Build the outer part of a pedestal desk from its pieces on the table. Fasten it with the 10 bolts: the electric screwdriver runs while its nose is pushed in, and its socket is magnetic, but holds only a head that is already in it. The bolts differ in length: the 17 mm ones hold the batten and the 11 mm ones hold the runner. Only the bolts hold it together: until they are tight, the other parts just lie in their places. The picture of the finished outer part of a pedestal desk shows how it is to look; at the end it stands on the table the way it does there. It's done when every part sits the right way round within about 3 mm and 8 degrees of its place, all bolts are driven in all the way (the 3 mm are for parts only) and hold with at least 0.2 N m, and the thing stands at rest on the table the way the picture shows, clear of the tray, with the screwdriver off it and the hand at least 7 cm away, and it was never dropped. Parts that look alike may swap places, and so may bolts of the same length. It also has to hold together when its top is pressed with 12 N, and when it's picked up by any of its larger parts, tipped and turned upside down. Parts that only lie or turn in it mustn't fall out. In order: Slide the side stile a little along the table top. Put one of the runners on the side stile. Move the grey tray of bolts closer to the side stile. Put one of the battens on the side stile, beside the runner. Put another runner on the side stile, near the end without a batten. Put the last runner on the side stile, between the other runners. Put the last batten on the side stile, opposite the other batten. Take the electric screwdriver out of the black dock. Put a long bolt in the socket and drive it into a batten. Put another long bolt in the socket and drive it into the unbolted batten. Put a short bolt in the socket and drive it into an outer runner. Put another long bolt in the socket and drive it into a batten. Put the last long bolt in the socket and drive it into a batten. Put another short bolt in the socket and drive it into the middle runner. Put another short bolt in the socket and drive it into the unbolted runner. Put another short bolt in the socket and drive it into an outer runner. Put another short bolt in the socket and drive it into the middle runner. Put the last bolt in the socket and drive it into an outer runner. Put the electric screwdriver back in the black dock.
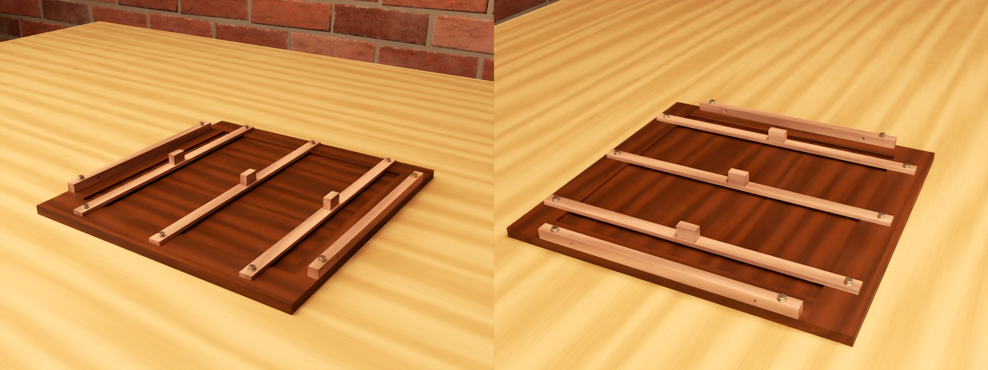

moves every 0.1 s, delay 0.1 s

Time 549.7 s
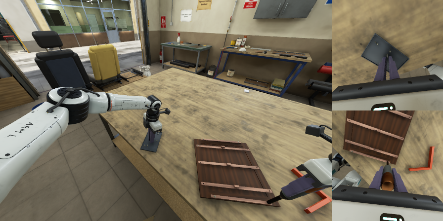C539 R603602278503600505600497506030e638537210 L477643350488599491555499417009e433544311

L501503501504500494500
L500503501502500496500
hold
L500502500500500500503
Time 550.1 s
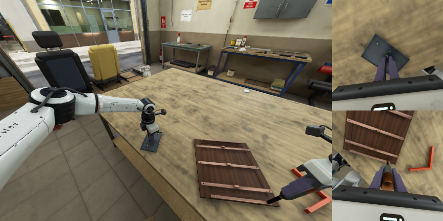C539 R603602278503600505600497506030e638537210 L478645350500600498555499417009e426544309

R501507499 L501501500500500500503
L501501500500500500503
L500500500500500500503
L500500500499500501495
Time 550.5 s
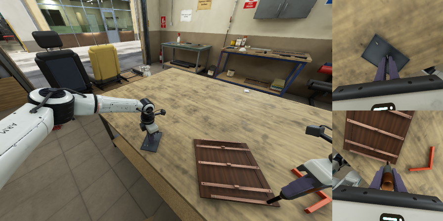C539 R603602278502600505600497506030e638537210 L478645350500600498555498417013e425544309

hold
L501501500500500500500
hold
hold
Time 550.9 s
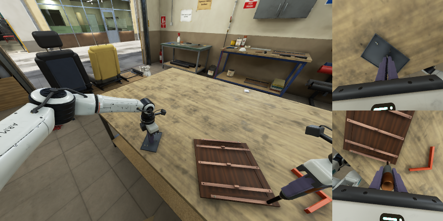C539 R603602278502600505600497506030e638537210 L478645350500600498555498417005e426544309

R500506499
hold
hold
hold
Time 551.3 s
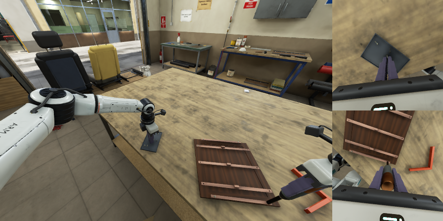C539 R603603278503600505600497506030e638537210 L478645350500600498555498417005e426544309

R500506499
hold
hold
hold
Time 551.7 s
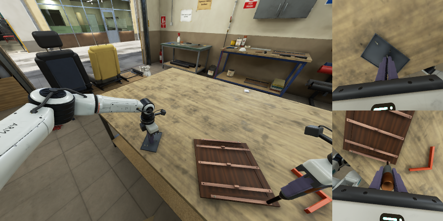C539 R603603278503600504600497506030e638537210 L478645350500600498555498417005e426544309

hold
L501500500
L502500501
L503500502
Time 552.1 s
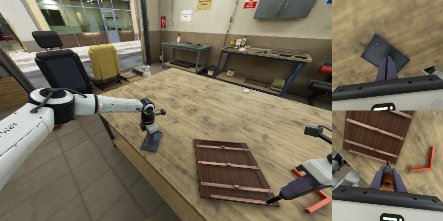C539 R603603278503600504600497506030e638537210 L478645350500600498555498417005e426544309

L504501502
L503501502
L501501501
R500506499 L500501501500500500495
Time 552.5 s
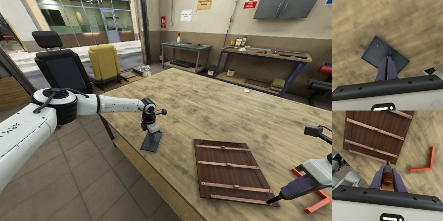C539 R603603278503600504600497507030e638537211 L479645351500600498555498417005e427544309

hold
hold
hold
hold
L501501500
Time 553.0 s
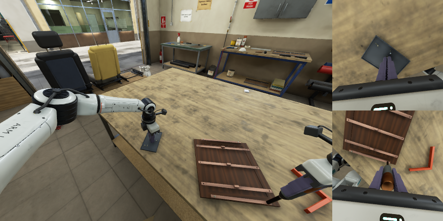C539 R603603278503600504600497506030e638537211 L479645351500600498555498417002e427545310

hold
R500507499
hold
R501507498
hold
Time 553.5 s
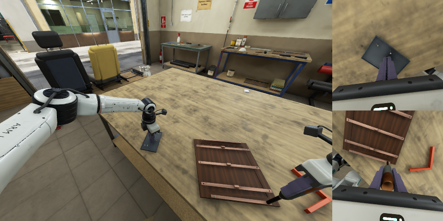C539 R603603278503600504600497506030e638537211 L479645351500600498555498417002e427544310

R500507498
hold
hold
hold
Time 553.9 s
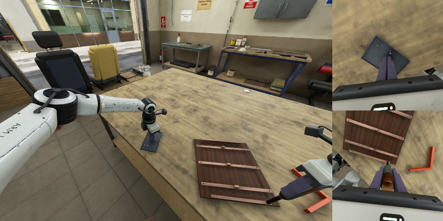C539 R603603278503600505600497506030e638537210 L479645351500600498555498417002e427544310

R500508499
L502498500
L504491498
L510486497500501496500
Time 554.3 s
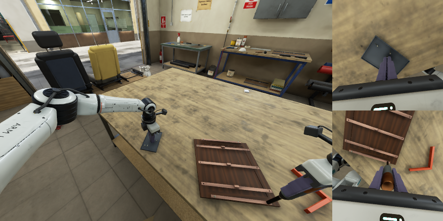C539 R603603278503600504600497506030e638537211 L480645351500600498555498417002e427544310

L518488496501504488500
R500508498 L525491495502507481500
L528493493503509475500
L531493492504510472500
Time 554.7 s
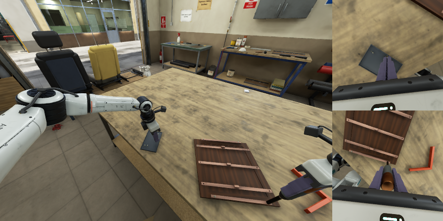C539 R603603278503600505600497506030e638537210 L489640348521598500547490413002e421544308

L534492491505509471500
L536492491506509472500
L537492491507508472500
L536491491508507471500
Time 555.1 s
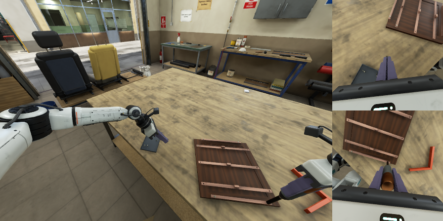C539 R603603278503600505600497506030e638537210 L505636345560580501527481406002e408553302

L535490490509507471500
L533490490510506472500
L533489491510505472500
L532489491511504472500
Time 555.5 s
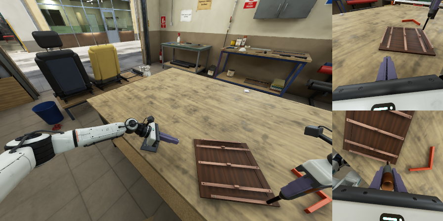C539 R603603278503600505600497506030e638537210 L519632341585552503512486402002e405572293

L531489491511503472500
L525491493509501478500
L518495496504500489500e516520492
L511497499
